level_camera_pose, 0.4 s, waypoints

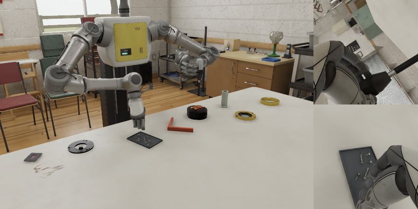R -77 538 1139, 11 96 24, 7 23 -97, 0, tips 18 40 122, 19 62 124, 7 46 80, -11 44 71. L 207 295 1280, 70 11 -71, 72 -5 70, 27, tips 15 -27 134, 25 -71 135, 6 -71 135, -11 -70 132. Base. Camera 583, -1 35 94, 100 2 0
R481635535511596524507523403000t500500500i500500500m500500500r500500500 L552574570570511429572495570027t500500500i500500500m500500500r500500500 B500500500

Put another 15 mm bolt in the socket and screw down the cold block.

R472637534531595496481502402000 L552574570570511429572495570013t501470490i499515495m500508497r500505499
